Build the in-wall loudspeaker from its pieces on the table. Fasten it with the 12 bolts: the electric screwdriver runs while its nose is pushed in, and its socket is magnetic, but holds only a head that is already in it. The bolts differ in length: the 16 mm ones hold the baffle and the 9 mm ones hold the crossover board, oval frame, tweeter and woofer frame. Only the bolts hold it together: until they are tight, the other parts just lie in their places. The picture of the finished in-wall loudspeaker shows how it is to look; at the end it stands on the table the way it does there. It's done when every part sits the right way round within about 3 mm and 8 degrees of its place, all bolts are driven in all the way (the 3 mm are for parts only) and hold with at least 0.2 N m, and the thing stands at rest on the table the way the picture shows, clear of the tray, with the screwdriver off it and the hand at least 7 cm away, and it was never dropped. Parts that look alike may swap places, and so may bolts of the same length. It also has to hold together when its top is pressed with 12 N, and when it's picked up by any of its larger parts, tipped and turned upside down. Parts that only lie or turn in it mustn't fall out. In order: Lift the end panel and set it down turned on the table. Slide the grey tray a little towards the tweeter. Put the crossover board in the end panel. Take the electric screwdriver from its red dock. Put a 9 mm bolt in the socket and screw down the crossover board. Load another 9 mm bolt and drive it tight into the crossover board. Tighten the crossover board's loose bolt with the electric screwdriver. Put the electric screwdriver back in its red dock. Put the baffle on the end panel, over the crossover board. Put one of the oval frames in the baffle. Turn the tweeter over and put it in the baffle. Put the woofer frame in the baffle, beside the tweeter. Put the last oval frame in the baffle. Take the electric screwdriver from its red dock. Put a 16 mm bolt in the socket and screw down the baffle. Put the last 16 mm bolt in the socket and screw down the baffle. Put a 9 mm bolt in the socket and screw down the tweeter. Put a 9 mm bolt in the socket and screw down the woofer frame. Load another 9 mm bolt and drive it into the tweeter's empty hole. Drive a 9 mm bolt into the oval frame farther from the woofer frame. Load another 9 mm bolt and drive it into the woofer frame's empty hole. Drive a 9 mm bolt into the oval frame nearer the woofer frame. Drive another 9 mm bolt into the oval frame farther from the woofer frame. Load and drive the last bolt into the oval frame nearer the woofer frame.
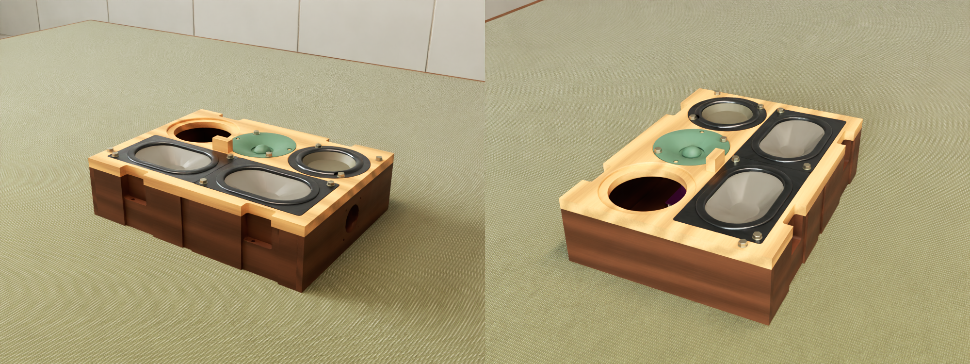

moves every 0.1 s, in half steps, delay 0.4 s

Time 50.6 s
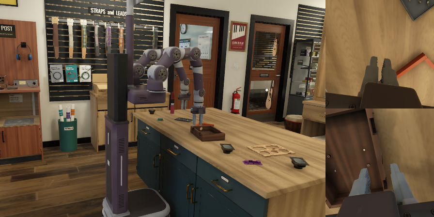C511 R565619703500600500403500475038e548494692 L546609790500600500597500523010e512494773

L497534566502446499500
L495544561502450499500
L497554552502456499500
L499560534502472499500
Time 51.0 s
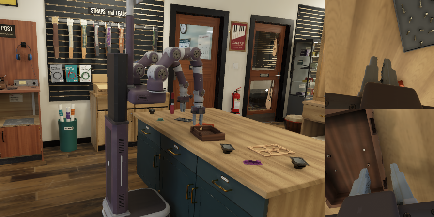C511 R565619703500600500403500475038e548494692 L546617804500600500581500559010e512503781

L501556516502486499500
L499546504
L500532500
hold
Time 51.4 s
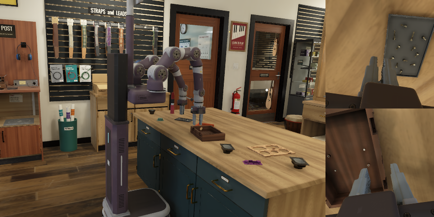C511 R565619703500600500403500475038e548494692 L545625815500600500558500581010e511515789

L499504498
L499498498
hold
hold
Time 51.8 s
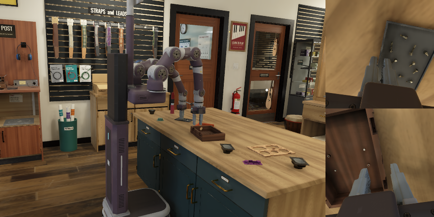C511 R565619703500600500403500475038e548494692 L545637819499600500549500587010e511525791

hold
hold
hold
hold
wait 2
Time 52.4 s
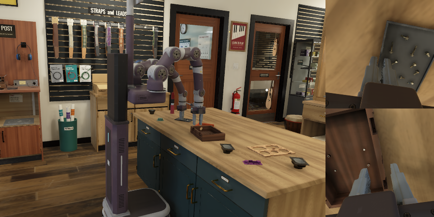C511 R565619703500600500403500475038e548494692 L545637819500600501550500587010e511526791

hold
L499498498
L502500495
L502502495
L501504497
L499506498
L497508499
L497508499
L499506498
L499502498
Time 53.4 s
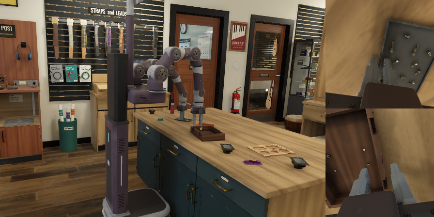C511 R565619703500600500403500475038e548494692 L546638818500600501550500587010e511527790

hold
hold
hold
hold
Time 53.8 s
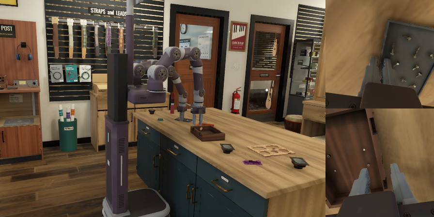C511 R565619703500600500403500475038e548494692 L546640819500600500550500587010e512529790

hold
L499498498499500498490
hold
hold
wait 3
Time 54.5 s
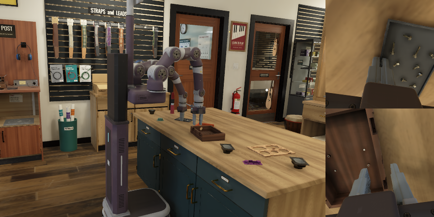C511 R565619703500600500403500475038e548494692 L546640818500600500550500587003e511529790

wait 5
L494498496
L489498491
L480498484
L473498476
L464498468
L458498464
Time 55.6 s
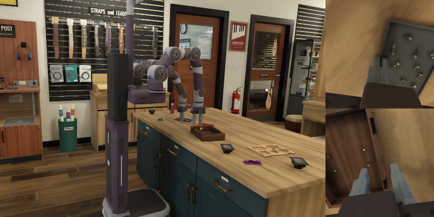C511 R565619703500600500403500475038e548494692 L546640818501600500550499587003e511529790

L456498464
L458498464
L461498467
L464498470
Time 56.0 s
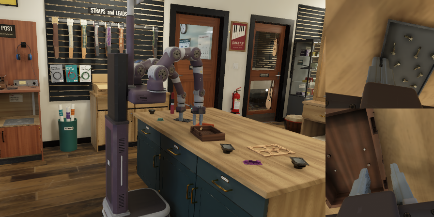C511 R565619703500600500403500475038e548494692 L544640816501600501550499586003e511525790

L473498476
L476498481
L482498485
hold
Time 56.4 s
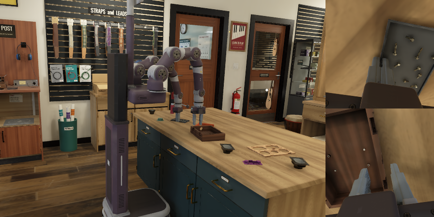C511 R565619703500600500403500475038e548494692 L536640810502600501550498587003e510520789

hold
hold
hold
hold
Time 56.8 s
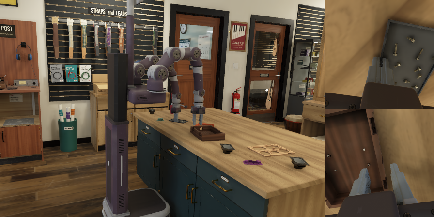C511 R565619703500600500403500475038e548494692 L532640807502600501550499587003e509518789

hold
hold
hold
hold
hold
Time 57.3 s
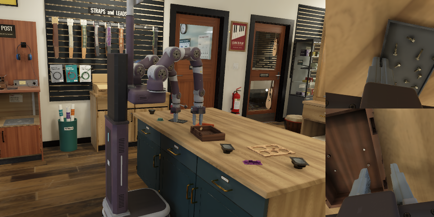C511 R565619703500600500403500475038e548494692 L532640806501600500550499587003e509518788

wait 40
R499498498502500499526 L496498495500498500514
R504498488502496499500 L496498495500498500506
R512498473500488500500
R521498455500480500500
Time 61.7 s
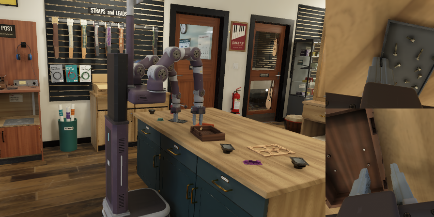C511 R565619703500600500403500475038e548494692 L532640806501600500550499587003e509518788

R529498443500474500500
R537500430500468500500 L497478499
R542500420498464501500 L497452499
R545498410498460501500 L499444498
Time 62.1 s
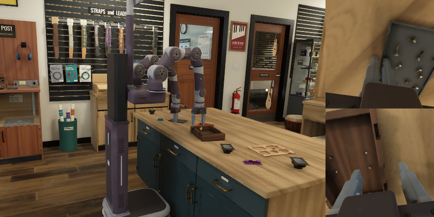C511 R567619699500600500405500469064e549494690 L531640806501600500549499587008e509518788

R545498410499458498500 L499456498
R545500410499458498500 L499474498
R545500410497456499500
R545498410498454501500
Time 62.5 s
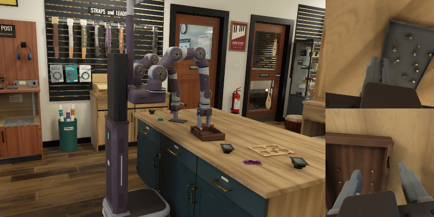C511 R575619685499600500415500448064e555494679 L531634806501600500549499587008e508514788

R548496412497454499500
R548498412497452499500
R546500412497452499500
R544500413498452501500
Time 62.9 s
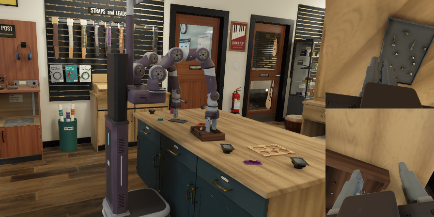C511 R584619668500600501432500427064e559496665 L531630806501600500549499587008e508509787

R542498420500454500500
R537498430499458498500
R529500443497464499500
R522498459497474499500
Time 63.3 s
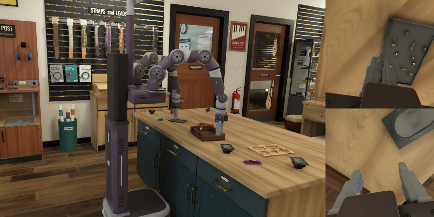C511 R595619648499600500465500406064e562499652 L531630806501600500549499587008e508509787

R515498470497482499500
R507498483499490498500
hold
hold
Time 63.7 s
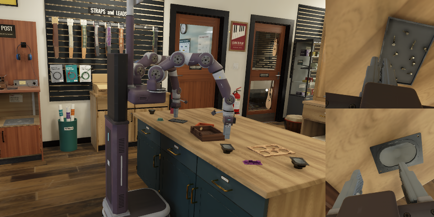C511 R602619634499600500493500400064e563504643 L531630806501600500549499587008e508509787

hold
hold
B500497500
B501488500
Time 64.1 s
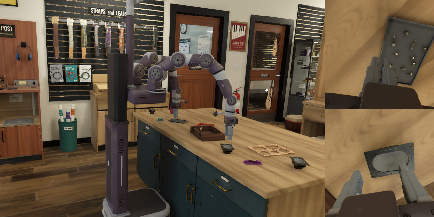C511 R604619631500600500499500400064e564505640 L531630806501600500549499587008e508509787

B501474500
B502459500
B502448500
B503441500
B503438499
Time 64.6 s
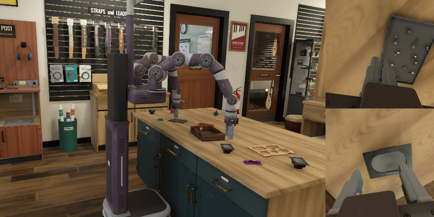C511 R604619630500600500499500400064e565505639 L532630805501600500549499587008e509509786

B503440499
B503444500
B502454500
B501466500
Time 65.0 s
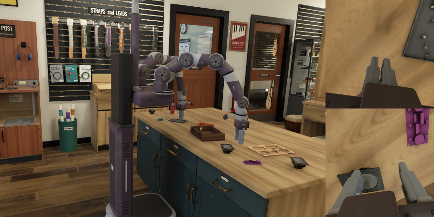C511 R614619612500600500499500400064e574505621 L542630786501600500549499587008e518509768

B501481500
hold
hold
hold
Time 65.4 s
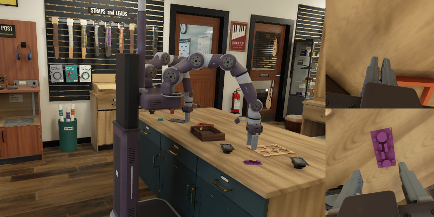C511 R626620589500600500498500400064e585505601 L554629764501600501549499587008e529509748

hold
hold
hold
hold
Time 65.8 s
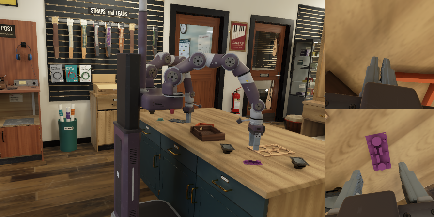C511 R627619588500600500499500400064e587505597 L555630762501600500549499587008e532509744

hold
hold
hold
R497500499
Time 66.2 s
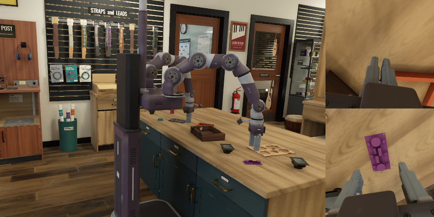C511 R628619587500600500498500400064e588505596 L556630762501600501549499587008e532509743

R498514501
R500528500
R500546500
R500554500
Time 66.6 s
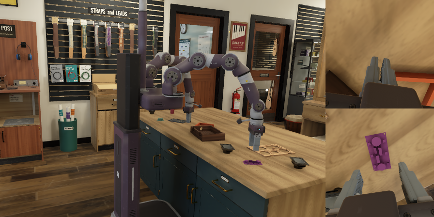C511 R627619588500600500498500400064e588505597 L555630762501600500549499587008e532509743

R498556501
R498550501
R498540501
R498528501499498498500
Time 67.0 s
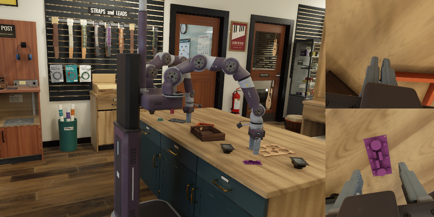C511 R628627587499600500498500400064e589510596 L555630762501600500549499587008e532509743

R498512501
hold
hold
hold
